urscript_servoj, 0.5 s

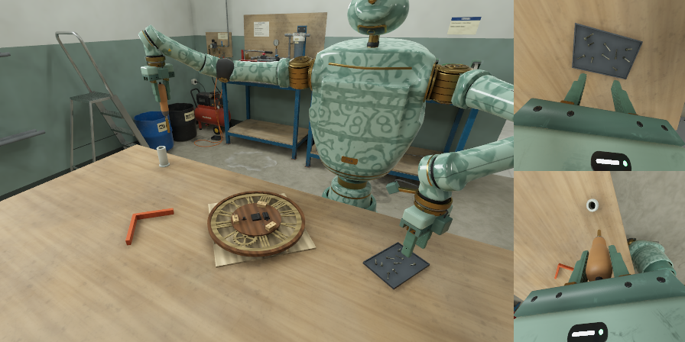R joints 84 79 -37 55 137 -163 -40, 366 -707 322, 0 0 -100, -99 15 0, 35. L joints 96 48 -104 101 -122 88 -91, 493 242 94, 0 0 -100, -87 50 0, 47. Torso joints 288. Base. Camera 1099 160 578, -75 -45 -49, -51 86 -1
servoj([1.4627, 1.3756, -0.6454, 0.9514, 2.3912, -2.8497, -0.7039]) # right
rq_move(175) # right
servoj([1.6704, 0.8315, -1.8177, 1.7692, -2.1209, 1.5340, -1.5872]) # left
rq_move(147) # left
set_torso([0.288])
set_base([0.000, 0.000, 0.0000])

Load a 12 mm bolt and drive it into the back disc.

servoj([1.4674, 1.3771, -0.6503, 0.9531, 2.3972, -2.8538, -0.6989]) # right
rq_move(199) # right
servoj([1.6013, 0.7526, -1.8319, 1.6448, -2.1287, 1.4589, -1.6567]) # left
rq_move(228) # left
